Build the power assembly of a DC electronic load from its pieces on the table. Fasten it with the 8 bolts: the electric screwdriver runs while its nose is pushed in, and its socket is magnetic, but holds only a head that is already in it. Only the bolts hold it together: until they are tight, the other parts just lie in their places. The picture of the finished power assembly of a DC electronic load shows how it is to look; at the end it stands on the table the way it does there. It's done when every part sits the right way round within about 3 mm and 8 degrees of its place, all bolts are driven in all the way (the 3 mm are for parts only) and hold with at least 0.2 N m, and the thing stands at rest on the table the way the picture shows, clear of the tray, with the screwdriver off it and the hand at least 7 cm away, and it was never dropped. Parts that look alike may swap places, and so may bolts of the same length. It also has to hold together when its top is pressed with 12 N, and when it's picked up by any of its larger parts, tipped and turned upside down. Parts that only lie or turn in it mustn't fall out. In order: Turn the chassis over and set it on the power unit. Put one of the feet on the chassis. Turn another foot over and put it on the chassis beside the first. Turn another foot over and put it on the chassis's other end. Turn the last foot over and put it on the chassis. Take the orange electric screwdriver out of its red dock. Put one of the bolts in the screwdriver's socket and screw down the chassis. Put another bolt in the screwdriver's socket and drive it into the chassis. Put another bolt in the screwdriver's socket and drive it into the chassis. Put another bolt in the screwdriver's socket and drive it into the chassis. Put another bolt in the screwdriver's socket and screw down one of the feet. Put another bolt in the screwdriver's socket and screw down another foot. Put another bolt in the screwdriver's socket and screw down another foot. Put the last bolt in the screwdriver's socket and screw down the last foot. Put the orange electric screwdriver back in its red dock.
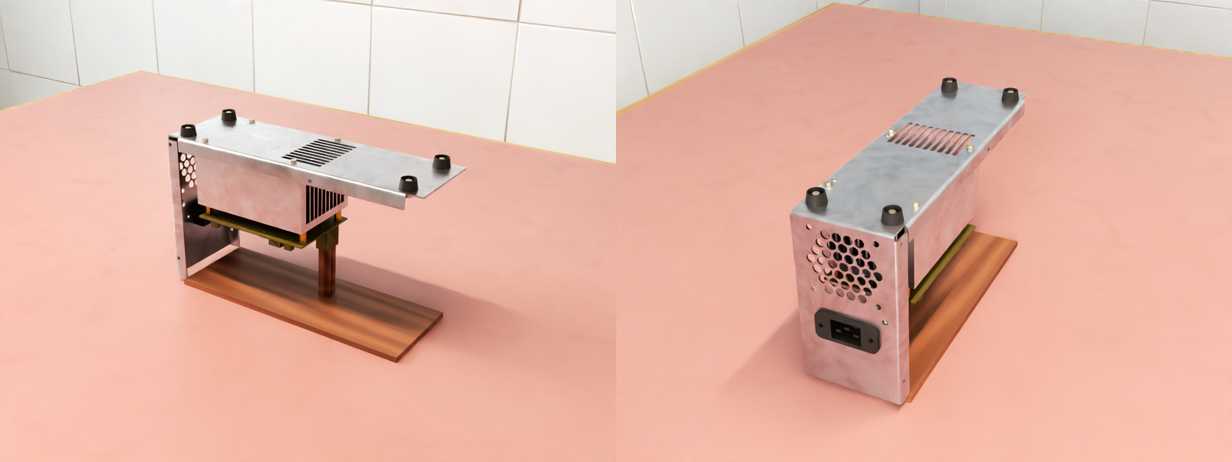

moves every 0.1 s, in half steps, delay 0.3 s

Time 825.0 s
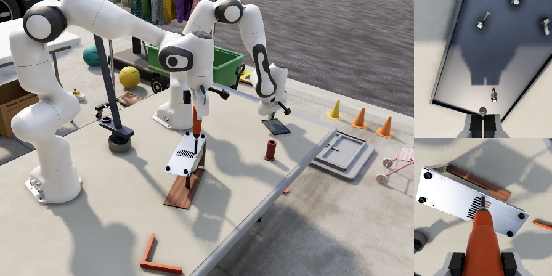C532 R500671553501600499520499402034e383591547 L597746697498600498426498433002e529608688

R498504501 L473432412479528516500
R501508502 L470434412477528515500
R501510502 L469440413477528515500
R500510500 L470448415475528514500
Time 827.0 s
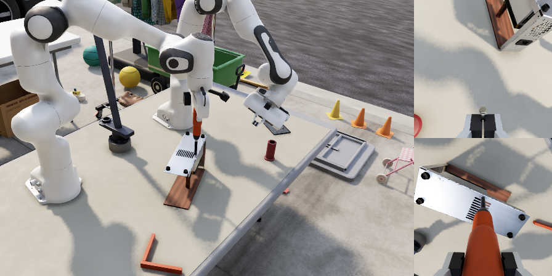C532 R500672553500600498520498402034e383592546 L562715617441560446419461544002e513598678

L443484433461512502500
L442480434461512502500
R501508502 L440480435463510501500
L440480435463508501500
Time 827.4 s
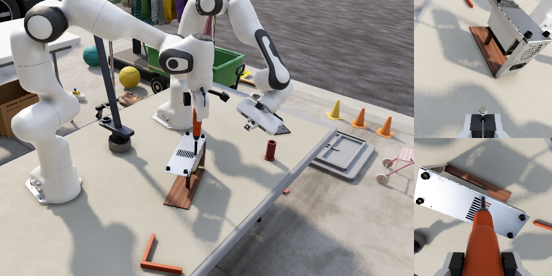C532 R500673553501600498520498402034e383592547 L552712603435545439425474561002e515599676

R501510502 L440486435466508501500
L443492438471506502500
L446498443480504500500e517512489
R500508500 L458504454490500500500
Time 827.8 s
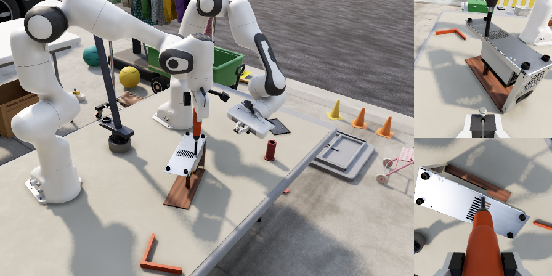C532 R500673553500600498520498402034e383592546 L539708589430528434430492571002e517601673

L473504471
L486504488
L496502498500500500500
R500510500
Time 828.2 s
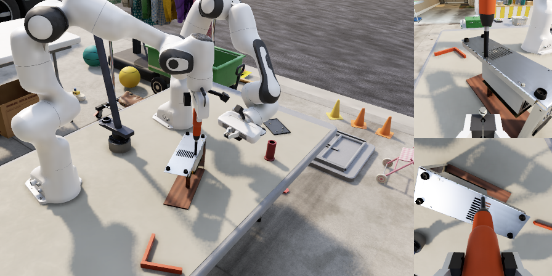C532 R500673553500600498520498402034e384592546 L529708578428519433432501573002e520603671

hold
hold
hold
hold
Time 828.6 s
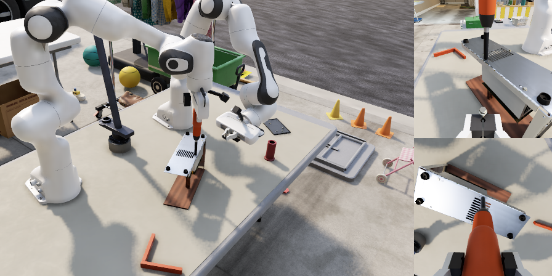C532 R500673553500600498520498402034e383592546 L528708577428519433432501573002e520603670

hold
hold
hold
R498508501
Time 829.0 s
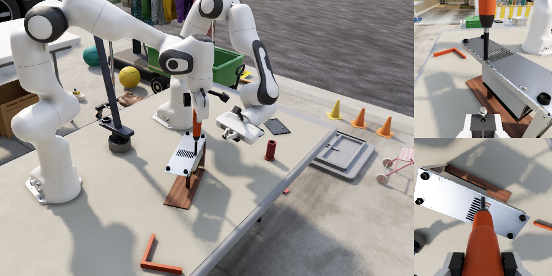C532 R500673553500600499520499402034e383592546 L528708577428519433432501573002e520603670

hold
hold
hold
hold
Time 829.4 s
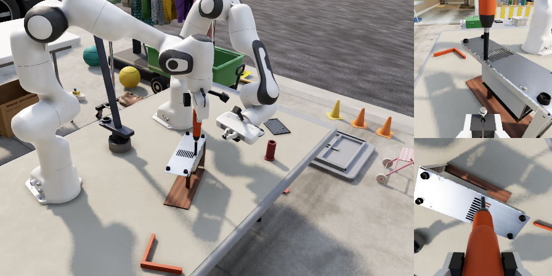C532 R500673553501600499520498402034e383592546 L528708577428519433432501573002e520603670

hold
hold
hold
hold
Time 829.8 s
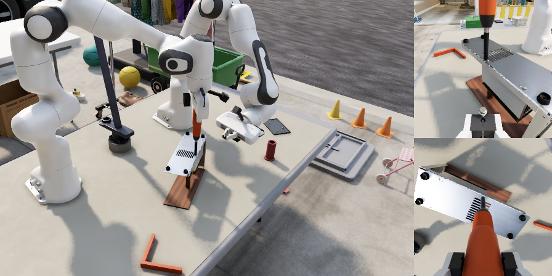C532 R500673553501600498520498402034e383592547 L528708577428519433432501573002e520603670

hold
hold
hold
hold
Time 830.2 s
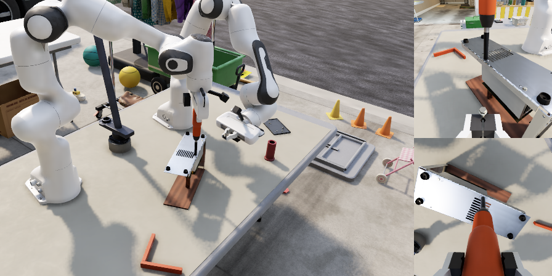C532 R500673553501600498520498402034e383592547 L528708577428519433432501573002e520603670

hold
hold
hold
R501494502
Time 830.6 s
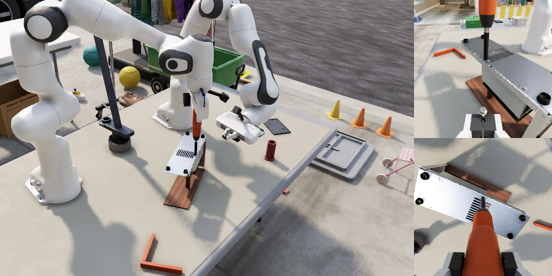C532 R500673553501600498520498402034e383592547 L528708577428519433432501573002e520603670

R502472503
R508454507502506499500
R517444512502516499500
R526456521500528500500
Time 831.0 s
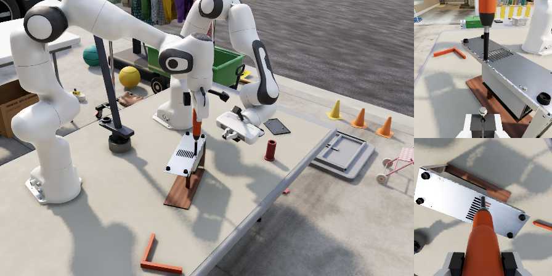C532 R500672553500600498520498402034e383592547 L528708577428519433432501573002e520603670

R533474527500534500500
R536484530500536500500
R536488533501536502500
R536488533500536500500
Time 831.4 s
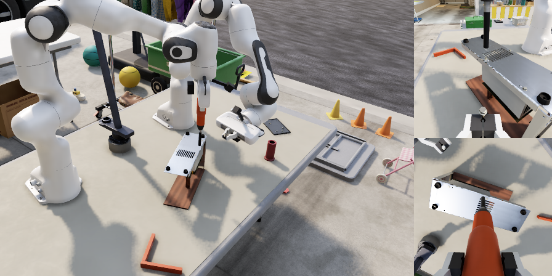C532 R504663556501600499505499400034e384592546 L528708577428519433432501573002e520603670

R537490532500538500500
R537490532502538499500
R537490532502536499500
R538488534500536500500
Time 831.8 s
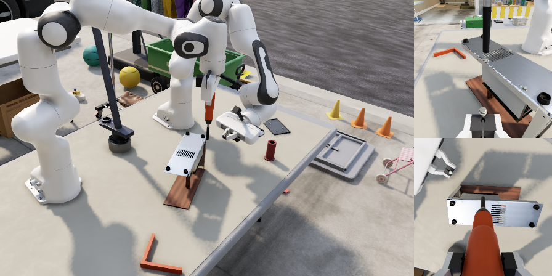C532 R512660563501600499478499403034e392593543 L528708577428519433432501573002e520603670

R537486532500536500500
R537486529500536500500
R537488529502536499500e547522489
R533492527500534500500
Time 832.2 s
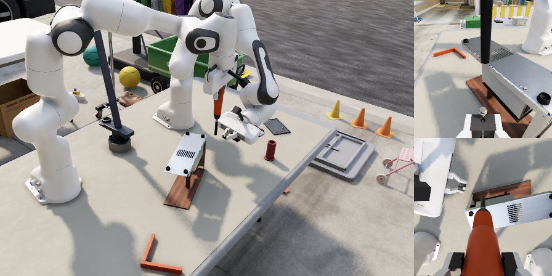C532 R520658569500600499452499413034e401596541 L528708577428519433432501573002e520603670

R528492524500526500500
R518492517502516499500
R508498507
hold
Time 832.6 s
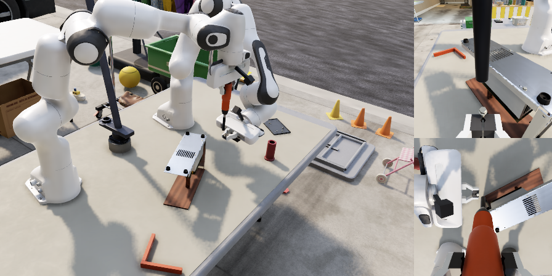C532 R527656575500600499431499428034e410600539 L528708577428519433432501573002e520603670

R500498500
hold
R500498500498500501500
hold
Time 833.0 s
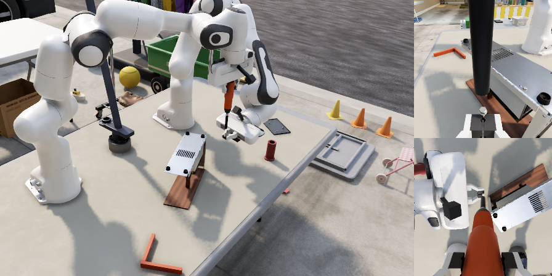C532 R528656576500600500428500431034e413602539 L528708577428519433432501573002e520603670

hold
hold
hold
hold
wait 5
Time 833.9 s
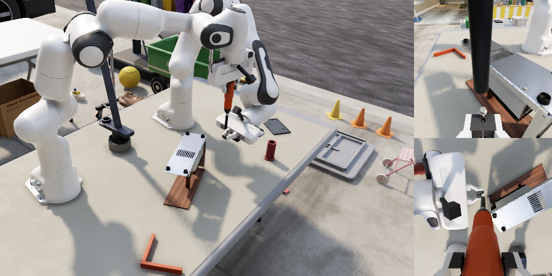C532 R528656576500600499428499431034e414602539 L528708577428519433432501573002e520603670

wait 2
R498504501
R498510501
R498516501
R498516501
R498516501
R500512500
R500510500
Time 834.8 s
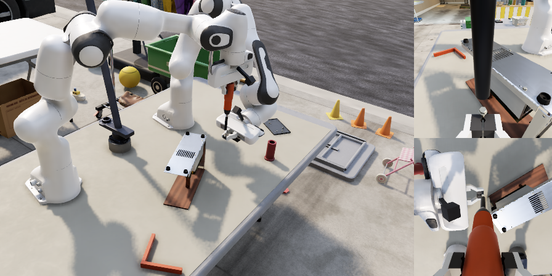C532 R528658577500600499428499431034e413602539 L528708577428519433432501573002e520603670

R500508500
R500504500
R500502500
R500502500
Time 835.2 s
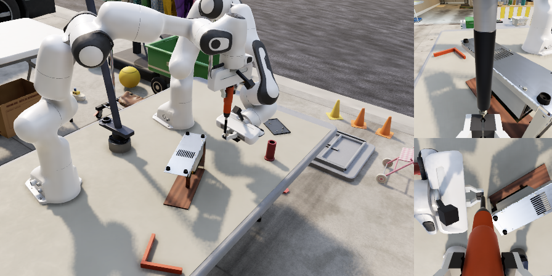C532 R528661577500600499428499431034e414602539 L528708577428519433432501573002e520603670

R500502500
R500502500
L502498499
hold
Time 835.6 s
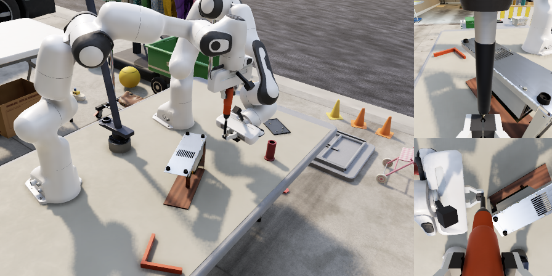C532 R528662577500600499428499431034e414602539 L528708577428519433432501573002e520603670

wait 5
R500502500500500500500
hold
hold
hold
hold
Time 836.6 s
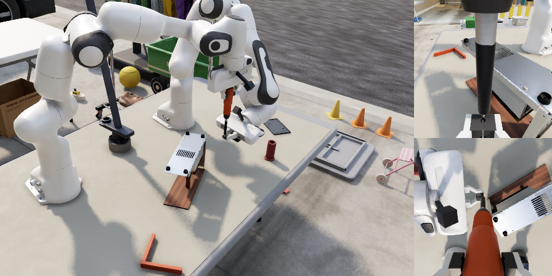C532 R528662577500600499428499431034e413602539 L528709577428519433432501573002e520603670

R500502500500488500500
R501500502500462500500
R501500502500442500500
R500500500500434500500
R499500498500434500500
R499500498500434500500
R500500500501436502500
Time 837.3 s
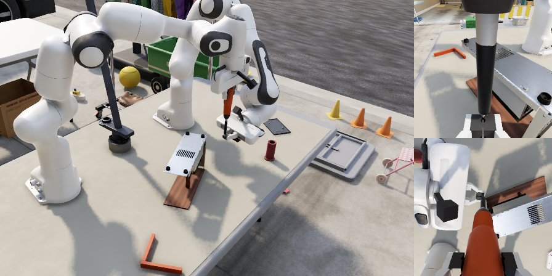C532 R528662577500600498446498416034e414602539 L528708577428519433432501573002e520603670

R502500499501436502500
R503500500500434500500
R501500502500434500500
R501500502500436500500e506506485
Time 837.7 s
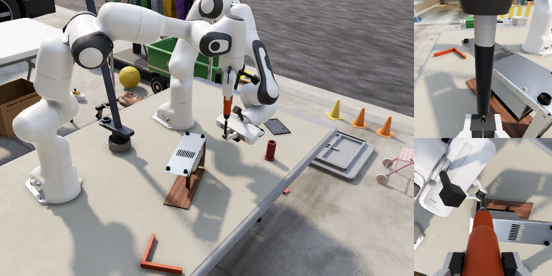C532 R528662577501600498492499400034e414602537 L528708577428519433432501573001e520603670

R500500503500436500500
R501500502503434500500
R500500500503434500500
R500500500503434500500
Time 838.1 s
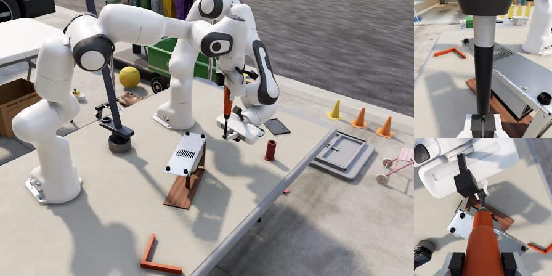C532 R528663578501600498540498408034e415603536 L528708577428519433432501573001e520603670

R498500501502434499500
R500500503500448500500
R500498503501474502500
R500498500503492500500
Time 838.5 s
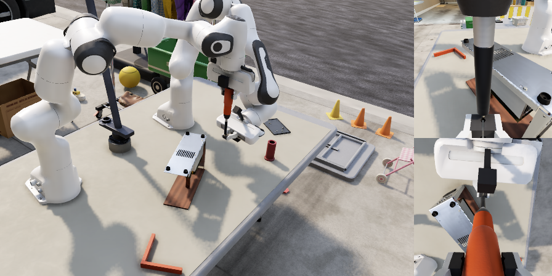C532 R528663578502600499578498438034e416604533 L528708577428519433432501573002e520603670

hold
L500500500
hold
hold
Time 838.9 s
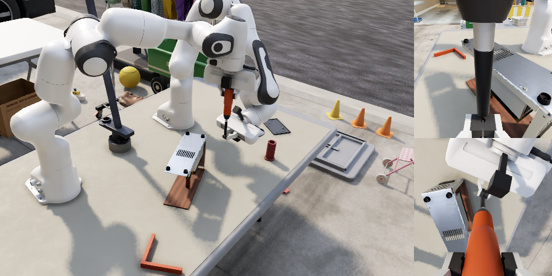C532 R528663578502600500591498459034e416604532 L528708577428519433432501573002e520603670

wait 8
L500500500500500500514
L500502500500500500508
hold
hold
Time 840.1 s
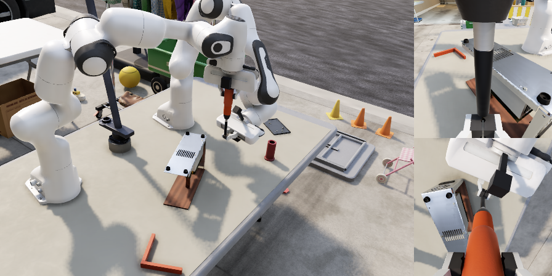C532 R528663578502600500591498459034e416604532 L528708577428519433432501573002e520603670

hold
R500498500 L509498508
L524494525
L538498544508498501500
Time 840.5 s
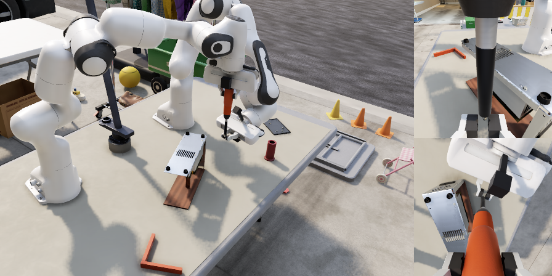C532 R528663578502600501591499459034e416604532 L528709577428519433432501573009e520603670

L543504556518496501503
R493492500498506501500 L542512561528494501503
R482482503498512501500 L541518564534494502503
R466480506500522500500 L538522566536492500497
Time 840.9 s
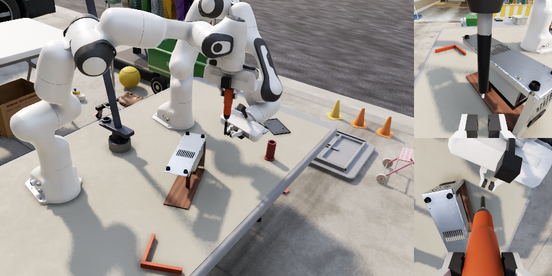C532 R528663578502600501591499459034e416604532 L534708584429521433431497573009e519602672

R454490505499532498500 L537524568536490500500
R445500507500538500500 L538522566537488499500
R443502508500538500500 L541522567537488499500
R444500505500538500500 L541522567536488500500
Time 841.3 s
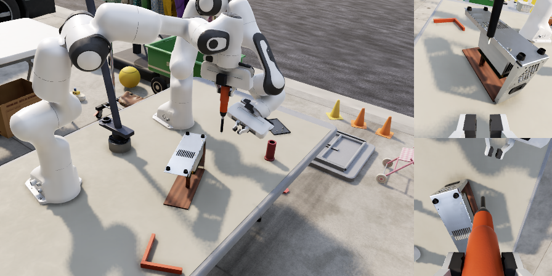C532 R523660579502600500586499448034e412602534 L542712597432536436427480566009e515600674

R440500508498538501500 L539524568536486500500
R440500508498536501500 L538522566536486498500
R440500508500536500500 L538520566535484496500
R442500507500538500500 L538522566535482496500
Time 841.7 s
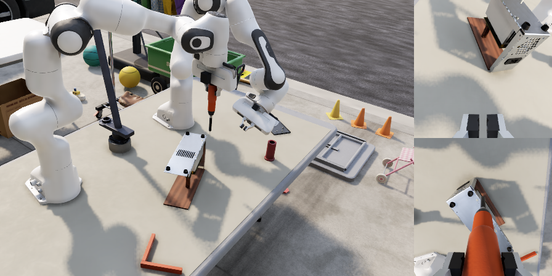C532 R511661580502600500567499426034e399595541 L551716612438551441422464552007e512598676

R443502508498538501500 L538524566533482497500
R444504510498538501500 L538526566532482496500
R444504510499536498500 L538524566534480494500
R455512507499528498500 L540522565534478494500
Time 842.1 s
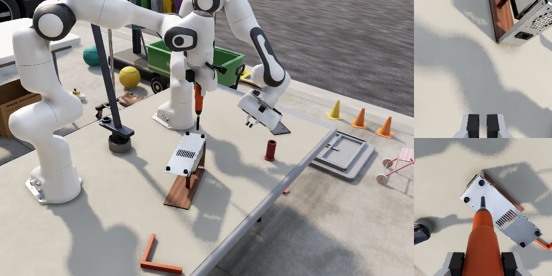C532 R499662582502600500545499410034e384592552 L558720626445566448416455531007e510597678

R471526505498518501500 L540520565531478494500
R487526503500508503500 L539522568530478493500
R496512501 L542524568530476493500
R500500500500500500500 L542524568530476493500
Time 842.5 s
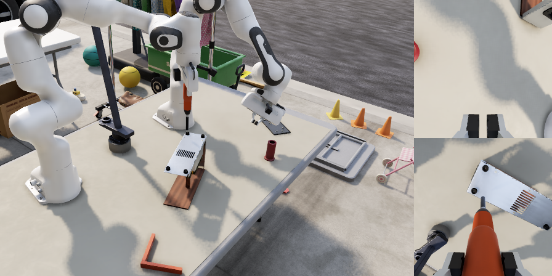C532 R489664583502600499522498403034e371593561 L567725640454578457412453508007e510597680

R500498500 L542524568528476491500
L542520568527474489500
L541520567527474489500
L541520567526474488500
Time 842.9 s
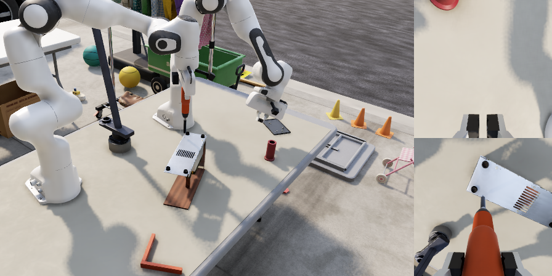C532 R488667584501600499520498402034e371593561 L575729654465587467411458483007e512597682

L541522567524474489500
L541522567523472487500
L541522567522472486500
L540522565522472486500
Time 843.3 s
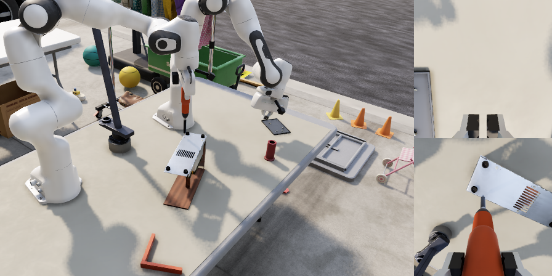C532 R488667584501600499520498402034e371593561 L583733668477595478414470460007e514598683

L537524565521472484500
L536532560521474484500
L535540556516476485500
L525546539511482489500
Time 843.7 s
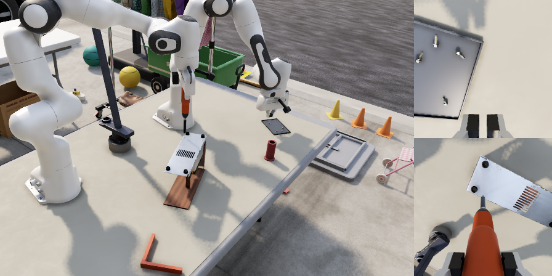C532 R488667584501600499520498402034e371593561 L592737682489599489422485439007e518601685

L513546523507490492500
L504534505
hold
L502502499
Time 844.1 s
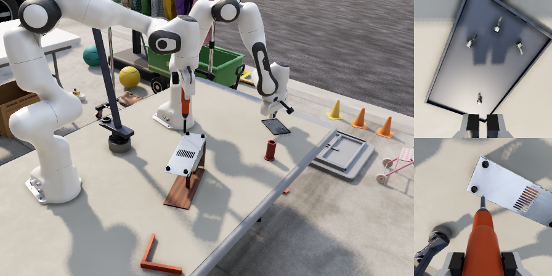C532 R488667584501600499520498402034e371593561 L597745692499600498432498427007e526605685

hold
hold
hold
hold
hold
